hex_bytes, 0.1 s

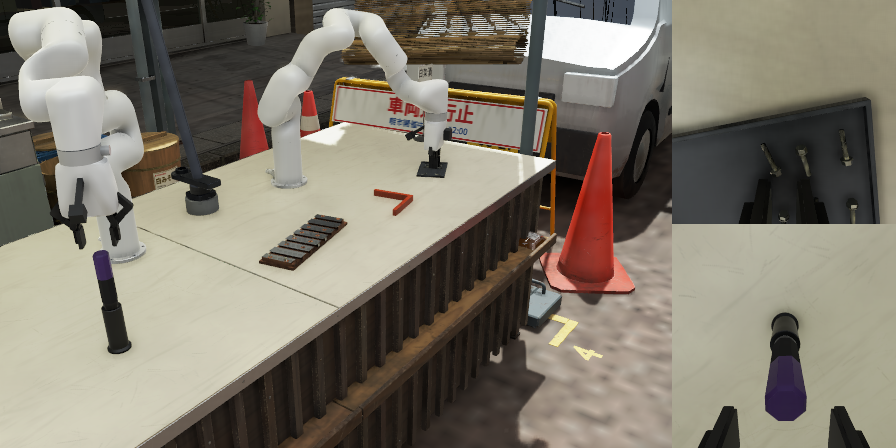R -471 500 1097, 0 100 0, -99 0 -14, 54. L 326 727 2144, 0 100 0, 43 0 91, 15. Camera 757, -1 41 91, 100 3 0

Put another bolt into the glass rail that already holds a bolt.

80080080080080080065C7FC7FB814800800800D47
